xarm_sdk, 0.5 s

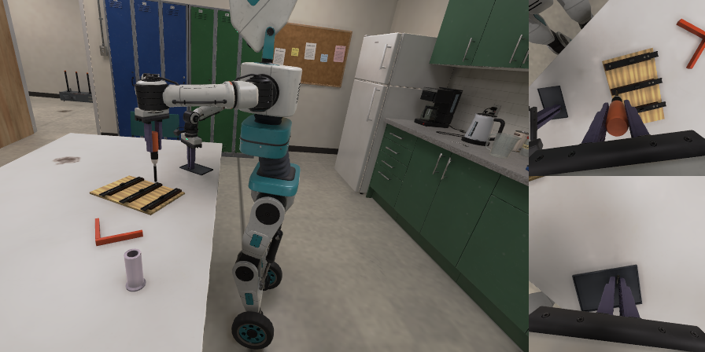R 439 -143 15, 0 0 -100, 80 -59 0, 10. L 483 128 191, 1 -1 -100, 31 95 0, 35. Base. Camera -106 1123 578, 11 -91 -40, -98 -16 11
right.set_servo_cartesian([438.6, -142.6, 15.0, -180.0, -0.1, 53.5])
right.set_gripper_position(66)
left.set_servo_cartesian([482.9, 127.5, 191.0, -179.9, 0.9, 161.9])
left.set_gripper_position(232)
base.move(0.0, 0.0, 0.0)

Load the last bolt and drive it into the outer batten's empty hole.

right.set_servo_cartesian([438.7, -142.6, 13.0, -179.8, -0.2, 53.6])
left.set_servo_cartesian([482.9, 127.5, 192.0, -179.9, 0.6, 161.9])
left.set_gripper_position(168)
